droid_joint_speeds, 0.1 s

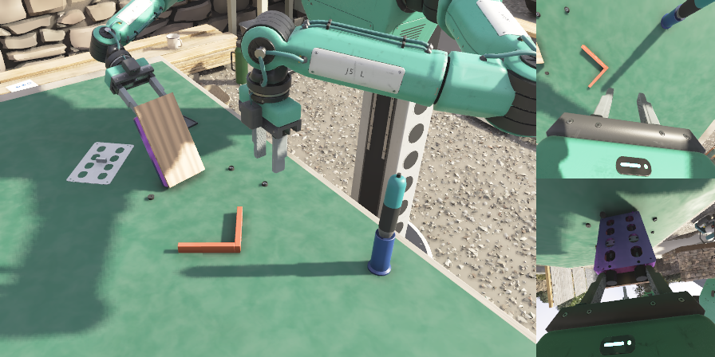R joints 58 53 -73 89 -46 63 94, 574 -187 938, -14 87 -47, -99 -16 0, 73. L joints 83 56 -77 107 88 -97 51, 561 300 1041, -1 -1 -100, 0 100 -1, 44. Torso joints 671. Base. Camera 975 887 1527, -46 -66 -59, -82 57 0

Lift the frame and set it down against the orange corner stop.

[-0.04, 0.02, 0.02, -0.01, 0.04, -0.01, -0.04, 0.43, 0.00, 0.00, 0.00, 0.00, 0.00, 0.00, 0.00, 0.60, 0.000, 0.000, 0.000, 0.00]
